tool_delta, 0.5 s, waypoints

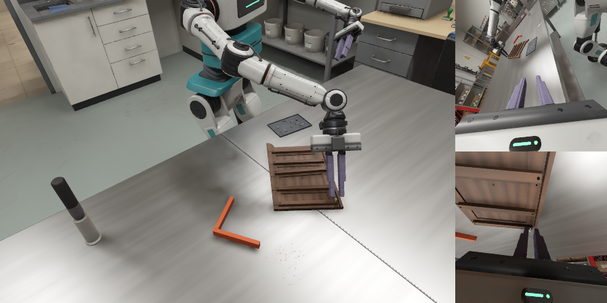R 258 659 582, -1 80 -60, 100 -4 -7, 14. L 470 579 1331, -42 41 -81, -53 61 59, 27. Base. Camera 703, -5 64 77, 100 8 0

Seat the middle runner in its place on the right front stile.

R482487454517507535513 L500500500500500500500 B500500500
